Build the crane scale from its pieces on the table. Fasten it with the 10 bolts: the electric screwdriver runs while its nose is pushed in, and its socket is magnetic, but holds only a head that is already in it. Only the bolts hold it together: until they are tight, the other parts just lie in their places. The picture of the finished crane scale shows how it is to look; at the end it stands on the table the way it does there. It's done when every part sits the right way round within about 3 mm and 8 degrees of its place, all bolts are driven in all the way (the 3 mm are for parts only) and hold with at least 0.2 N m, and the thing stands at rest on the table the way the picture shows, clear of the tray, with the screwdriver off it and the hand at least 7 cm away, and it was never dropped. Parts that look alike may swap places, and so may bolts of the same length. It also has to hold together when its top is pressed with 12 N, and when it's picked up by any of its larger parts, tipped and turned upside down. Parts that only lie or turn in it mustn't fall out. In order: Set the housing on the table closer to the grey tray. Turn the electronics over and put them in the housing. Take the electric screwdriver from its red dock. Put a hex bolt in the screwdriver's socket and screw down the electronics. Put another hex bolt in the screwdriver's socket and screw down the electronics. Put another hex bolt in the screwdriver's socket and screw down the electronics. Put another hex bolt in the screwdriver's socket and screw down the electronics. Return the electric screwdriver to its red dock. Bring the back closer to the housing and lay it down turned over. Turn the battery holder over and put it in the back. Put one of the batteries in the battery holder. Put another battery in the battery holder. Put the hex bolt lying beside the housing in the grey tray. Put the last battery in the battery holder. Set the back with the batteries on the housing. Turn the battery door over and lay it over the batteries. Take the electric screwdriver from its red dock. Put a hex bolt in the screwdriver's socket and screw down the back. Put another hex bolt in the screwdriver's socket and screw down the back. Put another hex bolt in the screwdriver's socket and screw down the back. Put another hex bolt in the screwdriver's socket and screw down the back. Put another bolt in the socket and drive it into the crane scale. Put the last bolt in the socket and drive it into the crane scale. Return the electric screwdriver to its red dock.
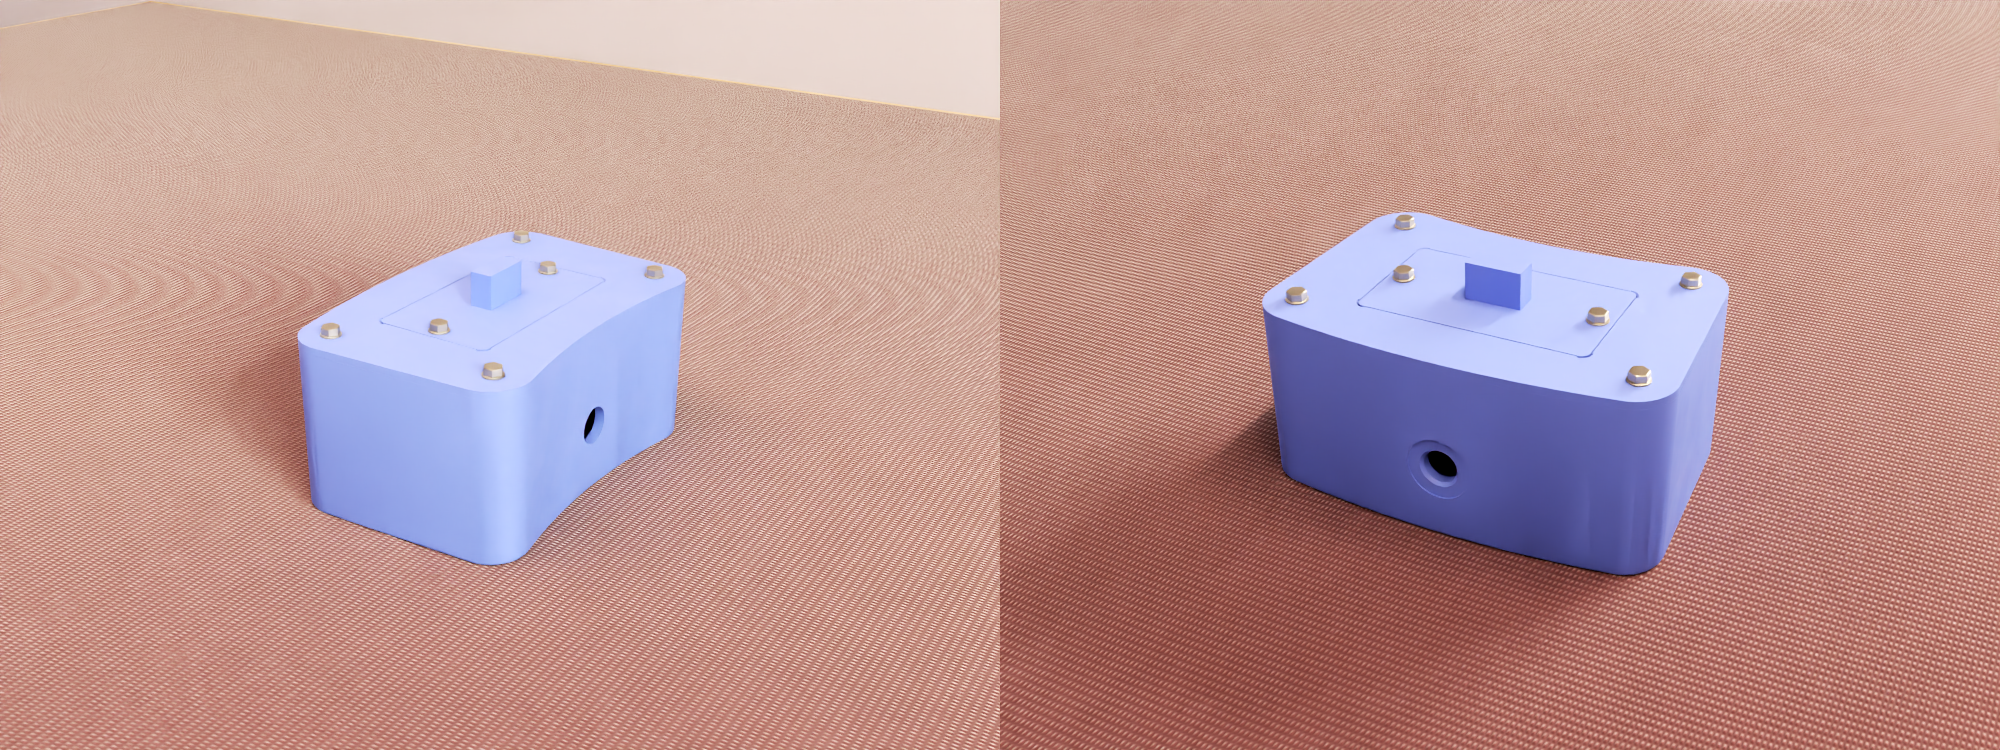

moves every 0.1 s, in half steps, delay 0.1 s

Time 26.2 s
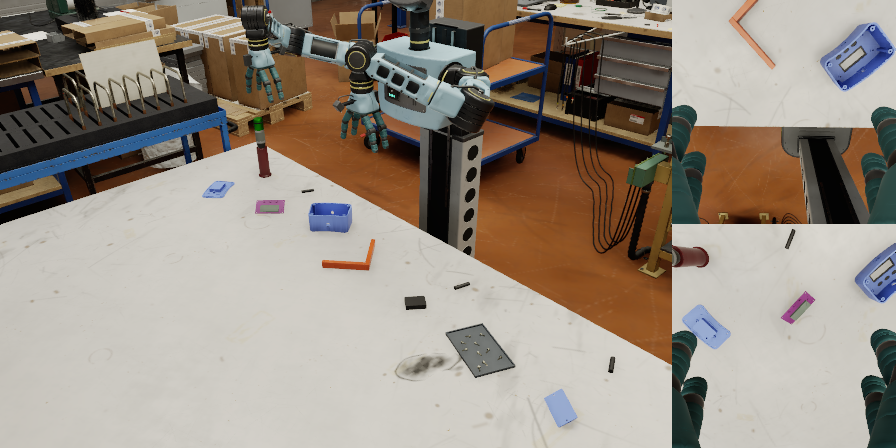C531 R432639686503600500560499420112t519434631i519566631m481566631r481434631e451618753 L506653615501600501439500579112t519566631i519434631m481434631r481566631e574631600

R502500502 L502498502
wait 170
L502500500
R502504502 L502506500
R502518502e501520496 L502520500e498520500
R502536502e501540496 L502538502e498540500
R502556500e501560496 L502556502e496560501
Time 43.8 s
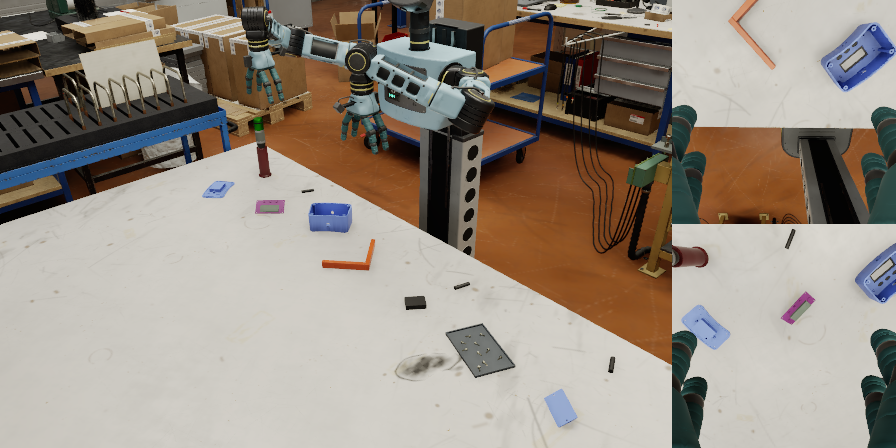C531 R432641686503600500560499420112t519434631i519566631m481566631r481434631e451618753 L506655615501600501439500579112t519566631i519434631m481434631r481566631e574632600

R502568500e501570496 L502568502e496572501
R502576500e501578496 L502576502e498578502
R502578502e503580496 L502576500e498580502
R502574502e503576496 L502572500e498574502
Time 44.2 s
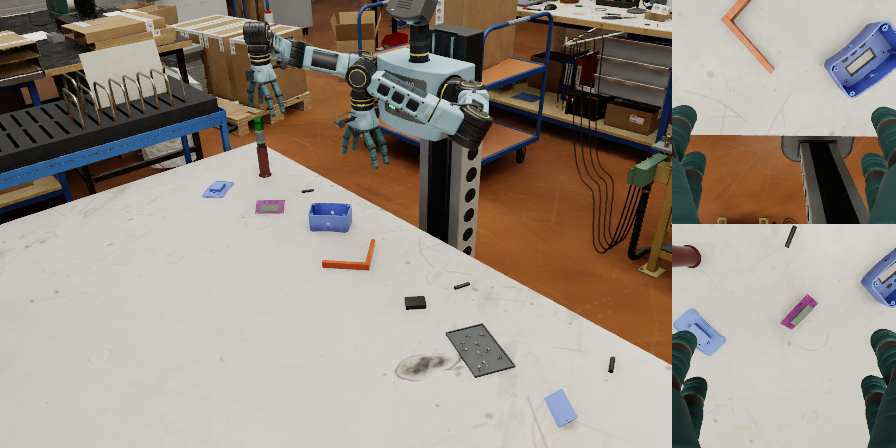C531 R432652685503600500560499420112t519434631i519566631m481566631r481434631e451628753 L506666615501600501439500579112t519566631i519434631m481434631r481566631e574642600

R504562503e505564497 L502560502e498564502
R504546503e507548495 L502546502
hold
hold
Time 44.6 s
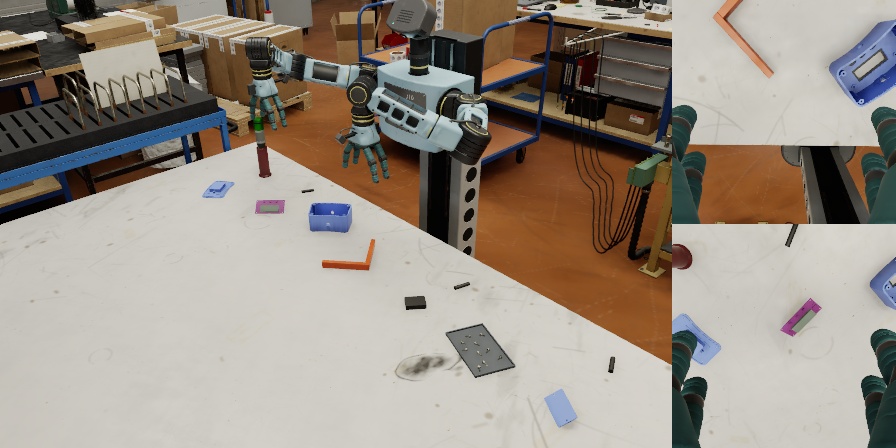C531 R432661686503600501560499420112t519434631i519566631m481566631r481434631e451639753 L506675615501600501439500579112t519566631i519434631m481434631r481566631e573653600

hold
hold
hold
hold
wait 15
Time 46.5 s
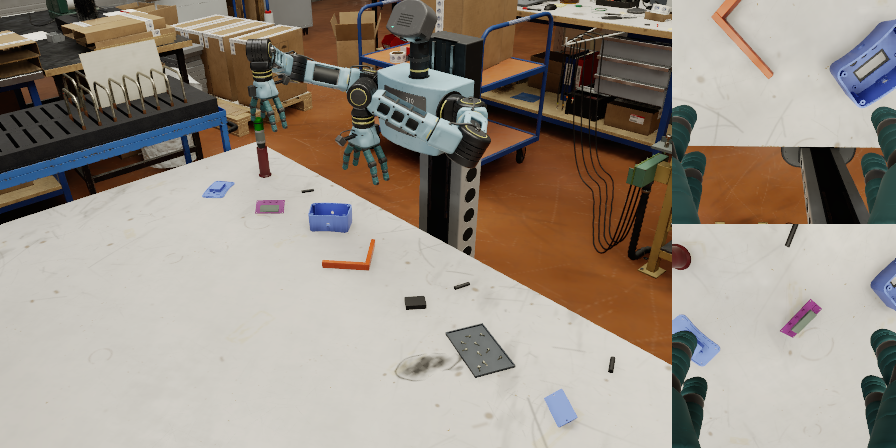C531 R432662686503600500560499420112t519434631i519566631m481566631r481434631e451641753 L506676615501600501439500579112t519566631i519434631m481434631r481566631e573655600

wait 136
L495502507500504502500t500495500i500505500m500505500r500495500e500490502
L482508517499514504500e495484503
L463516532498526510500t500495500i500505500m500505500r500495500e486478508
L442522546495538513500t500497501i500505502m500505502r500495502e474478509
L428528557495548517500t500490502i500515503m500515503r500485503
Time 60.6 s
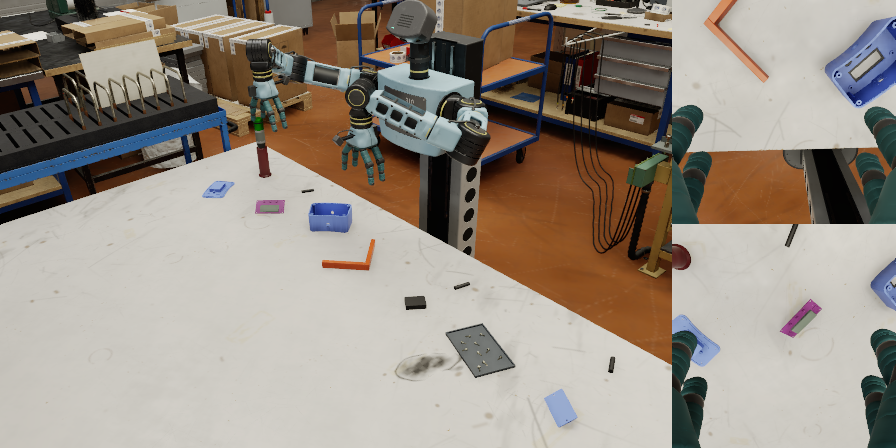C531 R432662686503600500560499420112t519434631i519566631m481566631r481434631e451641753 L503677617500600501444499583106t519561631i519439631m481439631r481561631e573653601

L422532564496554520500t500500499i500500499m500500499r500500499
L418538568496558520500t500502499i500497498m500497498r500503498
L416540567496560522500
L414542567496558522500
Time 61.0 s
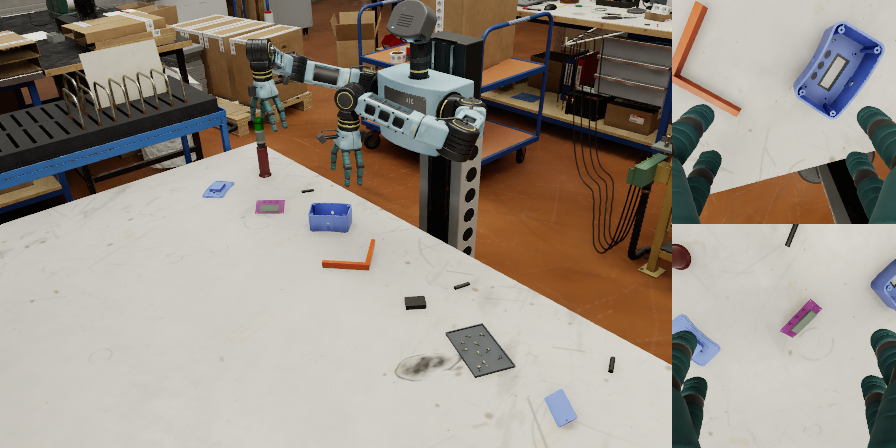C531 R432662686503600500560499420112t519434631i519566631m481566631r481434631e451641753 L491682626491600499469498595098t519558631i519443632m481443632r481557632e566652603

L416540567496558522500
L424536565496552520500
L438528557497544518500
L457520543498532512500
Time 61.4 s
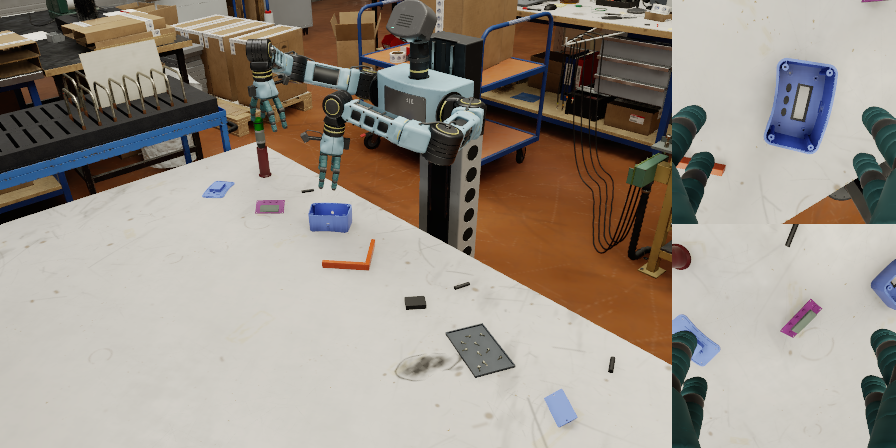C531 R432662686503600500560499420112t519434631i519566631m481566631r481434631e451641753 L479688635482598501497498600103t519560631i519440631m481440631r481560631e556656606

L475510524498518508500
hold
hold
L502500502
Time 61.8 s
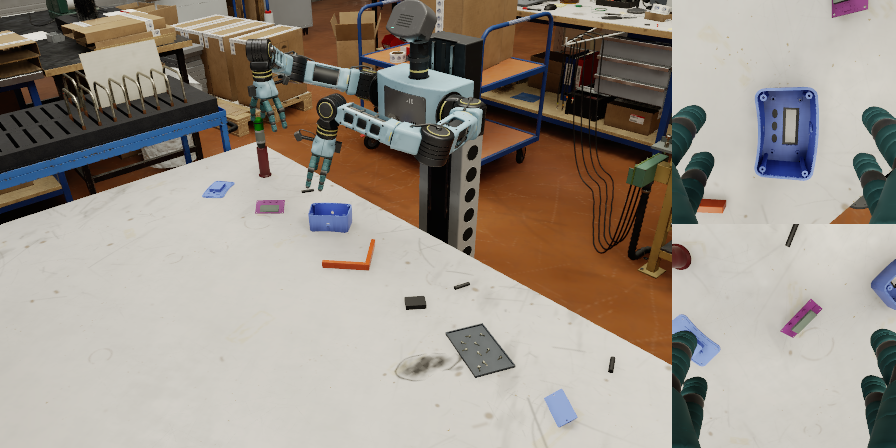C531 R432662686503600500560499420112t519434631i519566631m481566631r481434631e451641753 L471691642477597503514500599103t519560631i519440631m481440631r481560631e553657608

hold
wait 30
L506508501500500498500
L510524502500502492500
L518550501497502483500
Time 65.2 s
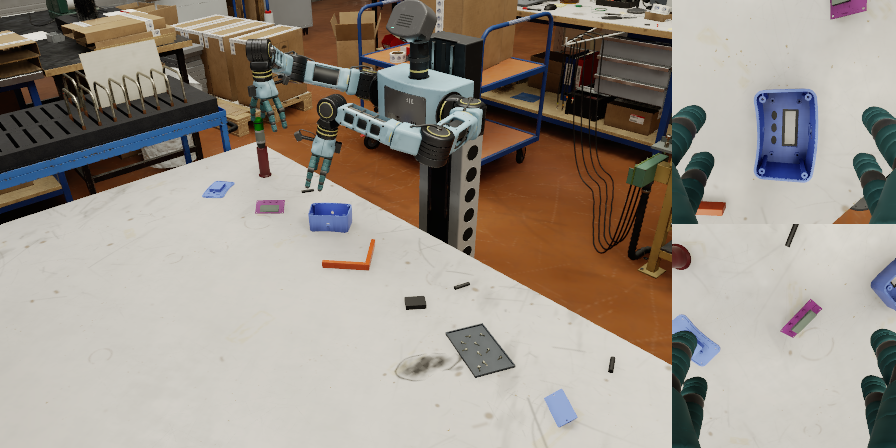C531 R432662686503600500560499420112t519434631i519566631m481566631r481434631e451641753 L471692642476597503514500599103t519560631i519440631m481440631r481560631e553657608

L525576499497502475500
L529594499494502470500
L531602500494502466500
L528596501496502471500
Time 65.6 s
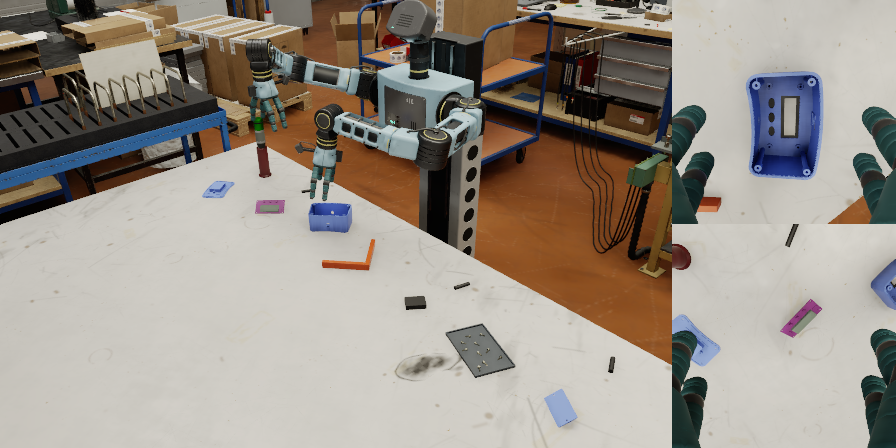C531 R432662686503600500560499420112t519434631i519566631m481566631r481434631e451641753 L475702642488599502515500599103t519560631i519440631m481440631r481560631e551660609

L522584502496502479500
L514570503
L508560502499500496500
L504546501
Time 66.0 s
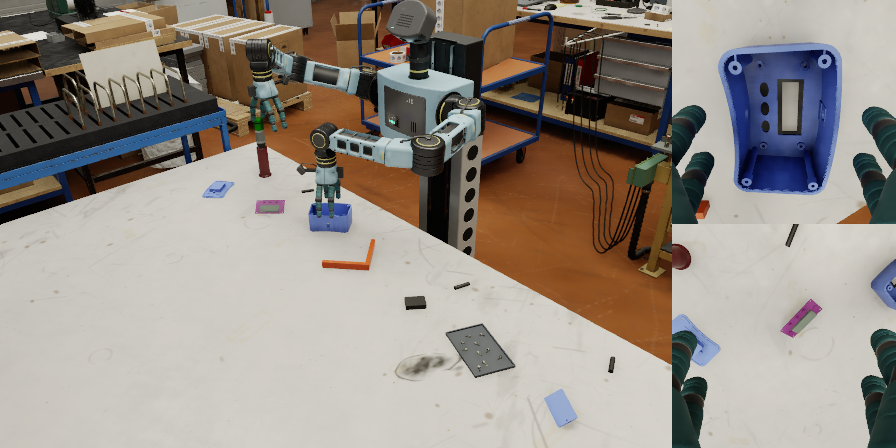C531 R432662686503600500560499420112t519434631i519566631m481566631r481434631e451641753 L478715642501600500516500599103t519560631i519440631m481440631r481560631e549666610

L502528500
L502514502
L502506502
hold
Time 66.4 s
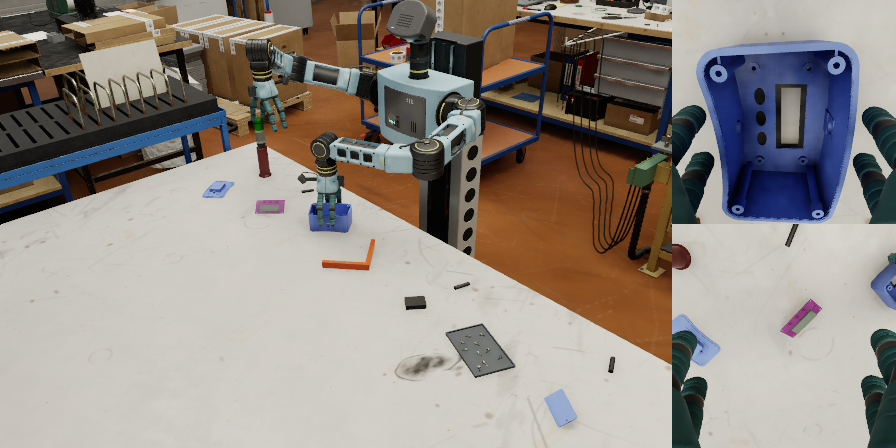C531 R432662686503600500560499420112t519434631i519566631m481566631r481434631e451641753 L479723642502600500516500599103t519560631i519440631m481440631r481560631e549668611

hold
hold
Lt500499500i500502500m500502500r500498500
Lt500488500i500513500m500513500r500487500
hold
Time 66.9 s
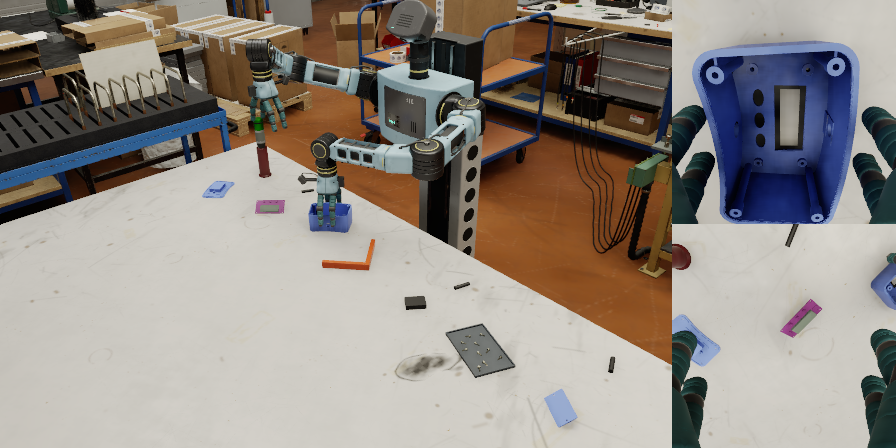C531 R432662686503600500560499420112t519434631i519566631m481566631r481434631e451641753 L479723642502600500516500599101t519559631i519441631m481441631r481559631e549668611

Lt500489500i500512500m500512500r500488500
Lt500489500i500512500m500512500r500488500
Lt500493500i500501500m500501500r500495500
Li500511500m500511500r500489500
Lt500488500i500523499m500523499r500478499
Lt500483499i500532497m500532497r500471497
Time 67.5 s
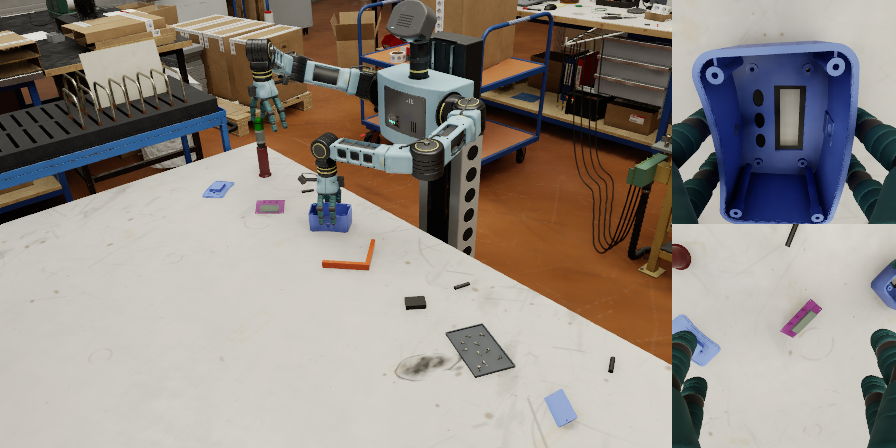C531 R432662686503600500560499420112t519434631i519566631m481566631r481434631e451641753 L479723642502600500516500599077t519546631i519453631m481453631r481546631e549668611

Lm500530497
Li500529497
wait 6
L502486500
L502464502
L502432502
L504402503
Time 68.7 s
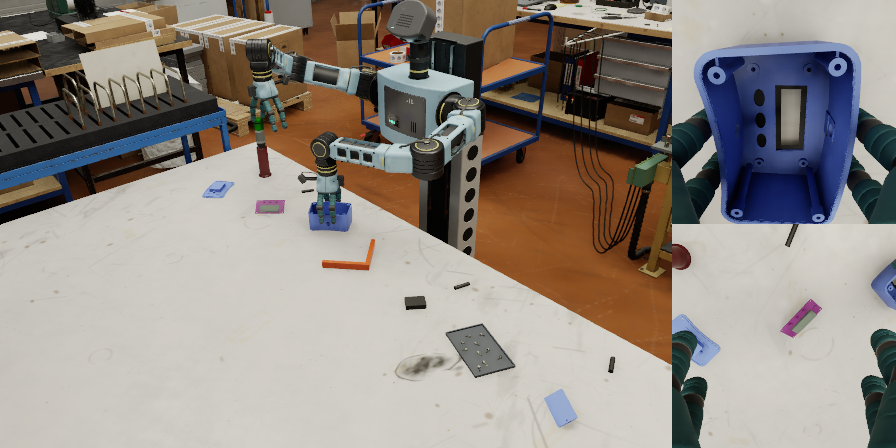C531 R432662686503600500560499420112t519434631i519566631m481566631r481434631e451641753 L479722642502600500516500599075t519545631i519454631m481454631r481546631e549668611

L504380503
L505368505
L503374505
L504392503t500483499e491446513
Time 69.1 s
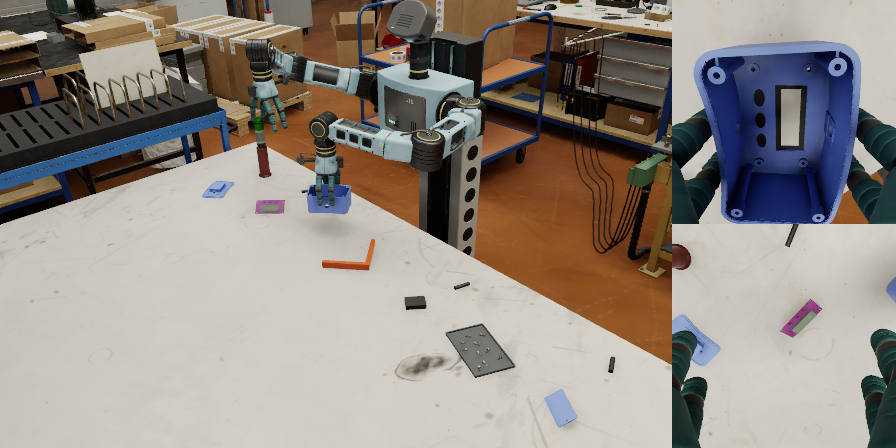C531 R432662686503600500560499420112t519434631i519566631m481566631r481434631e451641753 L479707642501600500516500599075t519545631i519454631m481454631r481545631e548660611

L502424502
L502456500
hold
hold
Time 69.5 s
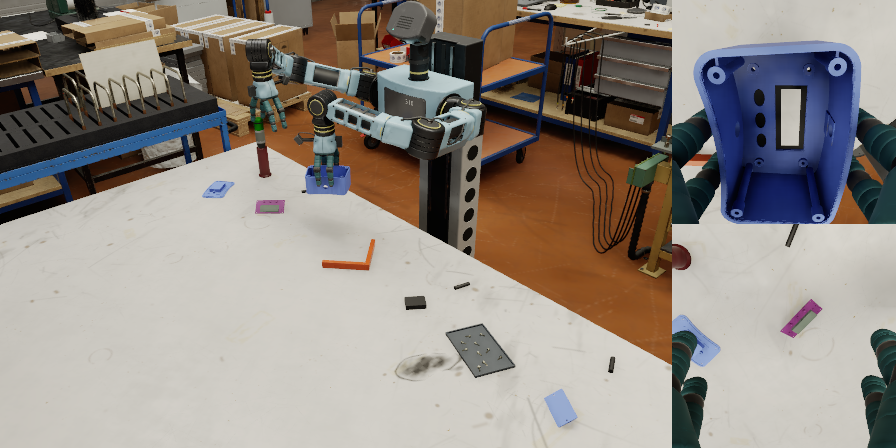C531 R432662686503600500560499420112t519434631i519566631m481566631r481434631e451642753 L479691643502600500516500599075t519545631i519454631m481454631r481545631e547653612

hold
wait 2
B500502500
B498511500
B494526500
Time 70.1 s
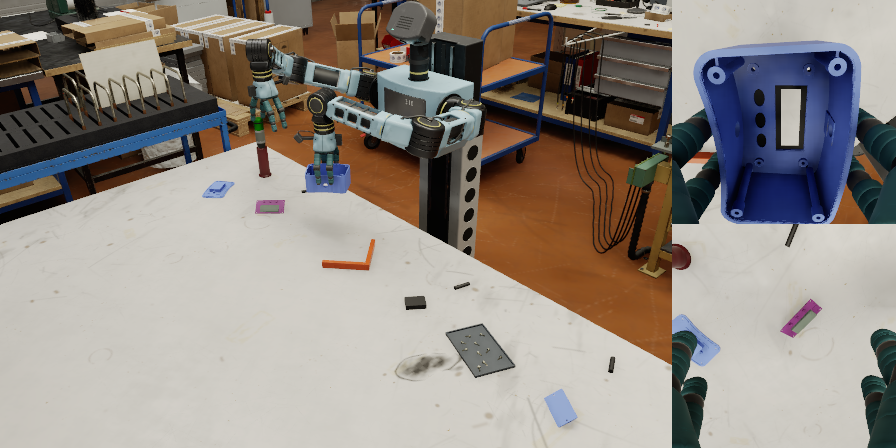C531 R432662686503600500560499420112t519434631i519566631m481566631r481434631e451642752 L479690643502600500516500599075t519545631i519454631m481454631r481545631e547653612

B491540500
B489550501
B489553501
B489550501
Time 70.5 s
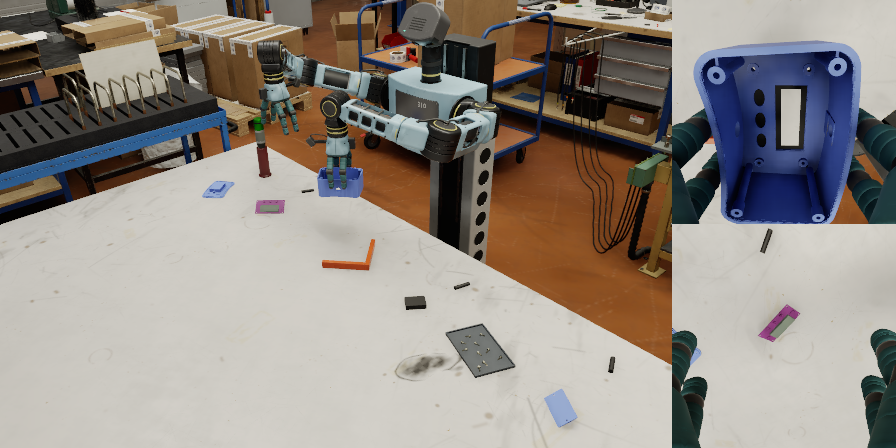C531 R442662678503600500560498420112t519434631i519566631m481566631r481434631e463641742 L488690635502600499516500599075t519545631i519454631m481454631r481545631e559653602

B491542500
B494528500
B498512500
hold
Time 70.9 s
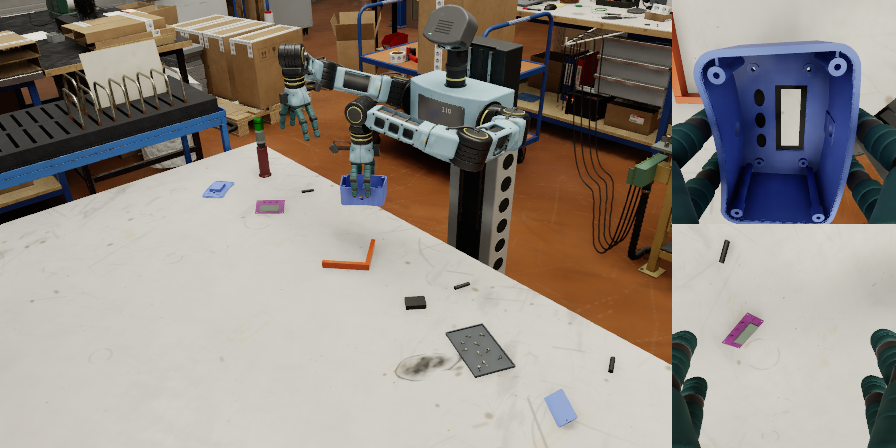C531 R459662663502600501560499420112t519434631i519566631m481566631r481434631e477642730 L505690620501600500516500599075t519545631i519454631m481454631r481545631e573653590

hold
hold
hold
R507496497
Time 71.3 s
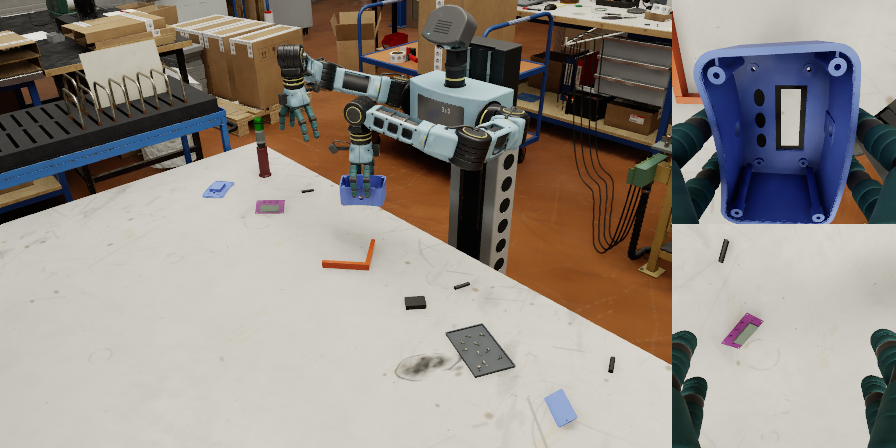C531 R458663663503600500560498420112t519434631i519566631m481566631r481434631e477642730 L504690621502600500516500599075t519545631i519454631m481454631r481545631e573653590

hold
hold
hold
hold
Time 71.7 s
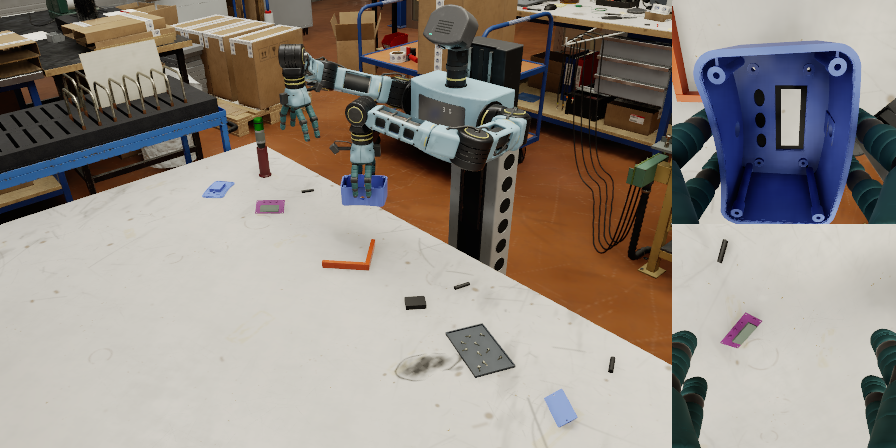C531 R458662663503600500561499420112t519434631i519566631m481566631r481434631e477642730 L505690620502600500516500599075t519545631i519454631m481454631r481545631e573653590

hold
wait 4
L514502489500508500500
L532508474500518500500
L553514449500532500500
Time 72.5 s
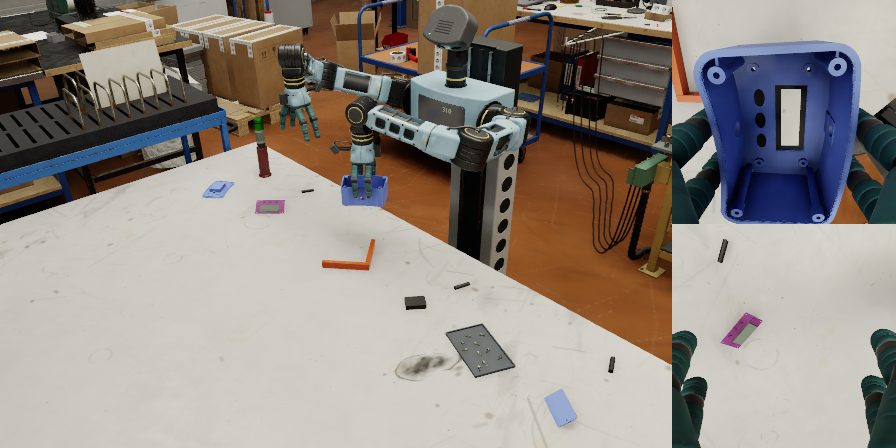C531 R458662663503600500561499420112t519434631i519566631m481566631r481434631e477642730 L506690619502600500518500598075t519545631i519454631m481454631r481545631e573653590

L569520430500544500500
L578528413500554500500
L584536404500558500500
L584540402500560500500
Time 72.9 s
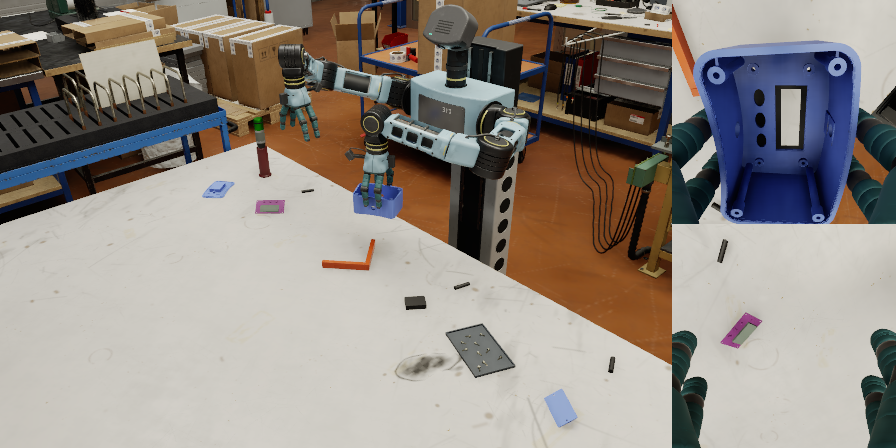C531 R458662663503600500561499420112t519434631i519566631m481566631r481434631e477642730 L516694608501600499541500591075t519545631i519454631m481454631r481545631e584656583

L584540404500562498500
L578542411500560498500
L572546420500556498500
L559560438500544500500
